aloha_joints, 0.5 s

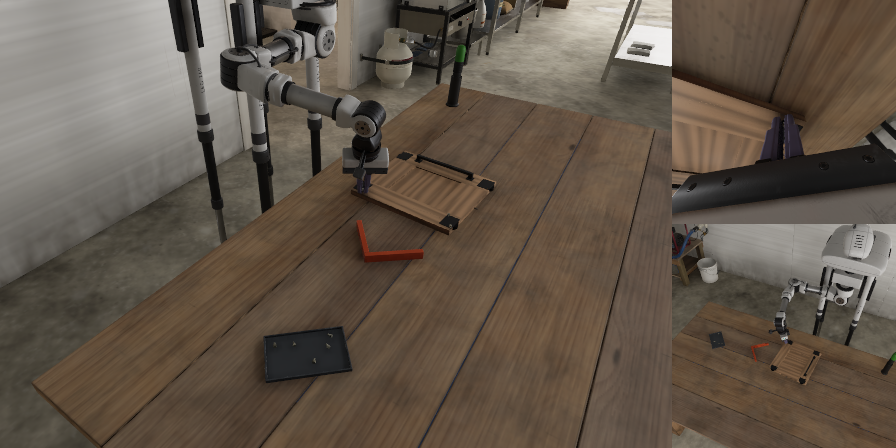R joints 90 92 -98 101 -77 88 65, 599 -286 31, -14 20 -97, -83 -56 0, 5. Torso joints 571. Base. Camera 1103 -1166 672, -44 66 -60, 83 56 0
[1.575, 1.605, -1.713, 1.758, -1.341, 1.530, 1.133, 0.04, 0.571, 0.000, 0.000, 0.000]

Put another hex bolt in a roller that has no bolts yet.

[1.638, 1.613, -1.708, 1.800, -1.317, 1.441, 1.500, 0.03, 0.566, 0.000, 0.000, 0.000]
